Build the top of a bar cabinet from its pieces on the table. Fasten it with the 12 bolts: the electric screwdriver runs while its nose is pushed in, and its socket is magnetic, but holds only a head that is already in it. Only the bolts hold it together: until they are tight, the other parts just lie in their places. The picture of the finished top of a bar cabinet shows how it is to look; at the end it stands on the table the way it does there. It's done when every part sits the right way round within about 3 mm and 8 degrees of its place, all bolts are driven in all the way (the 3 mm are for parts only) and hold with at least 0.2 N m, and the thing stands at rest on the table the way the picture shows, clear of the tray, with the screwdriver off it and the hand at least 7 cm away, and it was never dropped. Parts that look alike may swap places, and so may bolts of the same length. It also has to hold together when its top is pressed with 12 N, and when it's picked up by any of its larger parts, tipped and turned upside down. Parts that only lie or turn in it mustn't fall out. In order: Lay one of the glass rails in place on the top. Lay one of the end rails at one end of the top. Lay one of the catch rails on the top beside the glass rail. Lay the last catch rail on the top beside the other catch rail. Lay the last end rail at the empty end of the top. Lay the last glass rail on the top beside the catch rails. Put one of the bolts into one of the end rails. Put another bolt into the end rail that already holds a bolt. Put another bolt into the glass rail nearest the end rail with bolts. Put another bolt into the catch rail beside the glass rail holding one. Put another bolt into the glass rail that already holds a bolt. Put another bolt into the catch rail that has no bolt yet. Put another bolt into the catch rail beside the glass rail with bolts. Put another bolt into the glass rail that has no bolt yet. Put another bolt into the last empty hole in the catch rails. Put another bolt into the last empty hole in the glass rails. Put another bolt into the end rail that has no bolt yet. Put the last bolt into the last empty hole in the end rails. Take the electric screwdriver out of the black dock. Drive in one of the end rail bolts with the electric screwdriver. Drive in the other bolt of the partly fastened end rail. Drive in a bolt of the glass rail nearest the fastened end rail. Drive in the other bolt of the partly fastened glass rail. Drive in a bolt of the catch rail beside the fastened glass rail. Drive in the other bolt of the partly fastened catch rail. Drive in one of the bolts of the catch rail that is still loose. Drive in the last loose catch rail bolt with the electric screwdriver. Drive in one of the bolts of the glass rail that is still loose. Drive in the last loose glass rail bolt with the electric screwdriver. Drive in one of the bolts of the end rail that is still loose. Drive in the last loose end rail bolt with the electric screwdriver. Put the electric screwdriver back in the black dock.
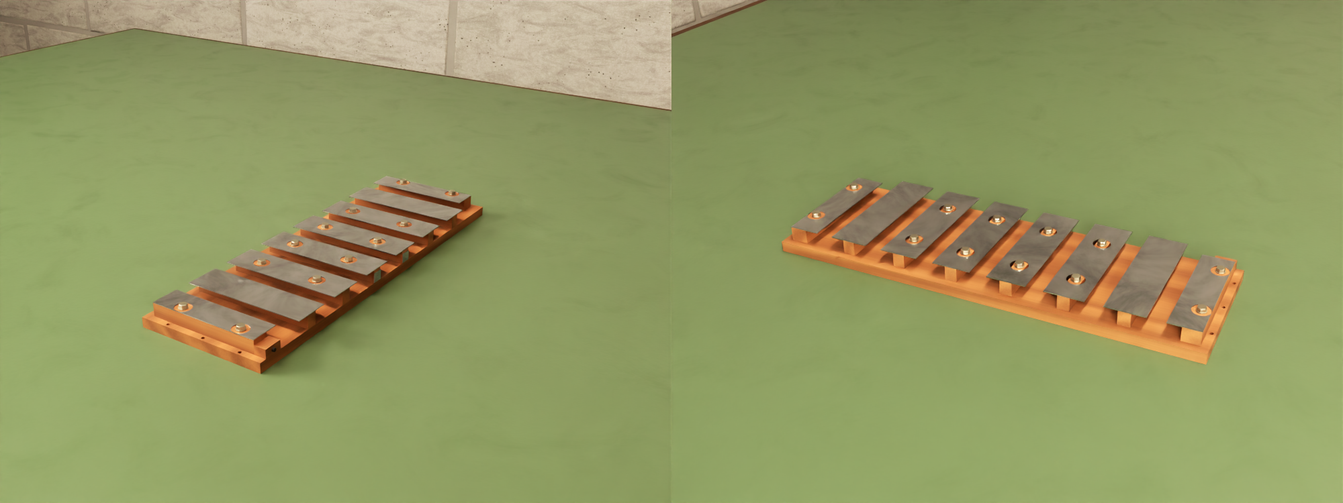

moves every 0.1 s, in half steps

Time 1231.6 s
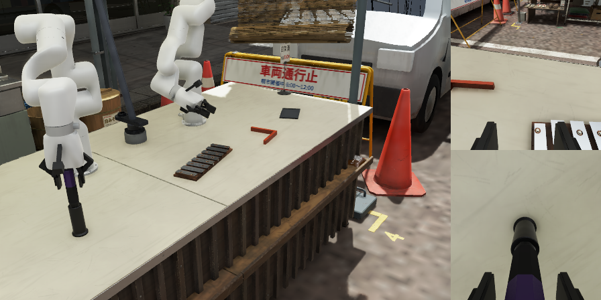C524 R382650524499600498401499484054e353552621 L478653685584539463460500408050e459552774

R500498500
R500488500
R502472499
R503448498
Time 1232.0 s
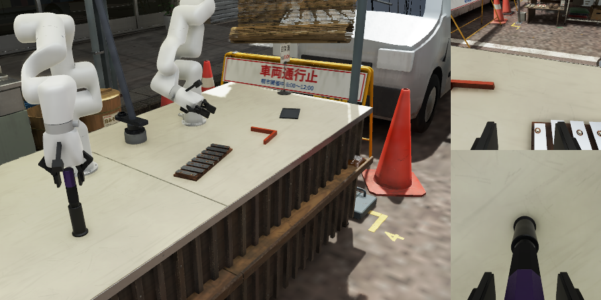C524 R382647524499600498401499484054e352552622 L478653685584539463460500408050e459552774

R503428501
R501418502
R501424502
R500444500
